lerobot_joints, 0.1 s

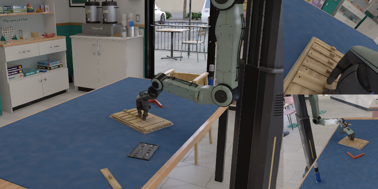R joints 51 -8 106 -17 -60 28, 342 -376 37, 3 -5 -100, 26 -96 6, 6, tips 19 38 149, 21 73 150, 8 54 80, -13 49 73. Torso joints 705. Base. Camera 741 1208 637, -23 -93 -28, -97 24 -1
{"j1.pos": 51.0, "j2.pos": -8.2, "j3.pos": 105.5, "j4.pos": -16.6, "j5.pos": -59.9, "j6.pos": 27.7, "grip.pos": 6, "thumb_x.pos": 19.0, "thumb_y.pos": 38.0, "thumb_z.pos": 148.6, "index_x.pos": 21.1, "index_y.pos": 73.1, "index_z.pos": 149.9, "middle_x.pos": 8.5, "middle_y.pos": 54.0, "middle_z.pos": 80.2, "ring_x.pos": -13.3, "ring_y.pos": 49.0, "ring_z.pos": 73.0, "t1.pos": 705.5, "forward.pos": 0.0, "left.pos": 0.0, "turn_left.pos": 0.0}

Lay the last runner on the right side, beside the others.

{"j1.pos": 51.0, "j2.pos": -8.2, "j3.pos": 105.5, "j4.pos": -16.5, "j5.pos": -59.9, "j6.pos": 27.7, "grip.pos": 4, "thumb_x.pos": 19.0, "thumb_y.pos": 39.3, "thumb_z.pos": 149.1, "index_x.pos": 21.3, "index_y.pos": 72.4, "index_z.pos": 150.2, "middle_x.pos": 8.5, "middle_y.pos": 53.6, "middle_z.pos": 83.3, "ring_x.pos": -13.3, "ring_y.pos": 48.0, "ring_z.pos": 79.0, "t1.pos": 705.4, "forward.pos": -0.3, "left.pos": 0.0, "turn_left.pos": 0.0}
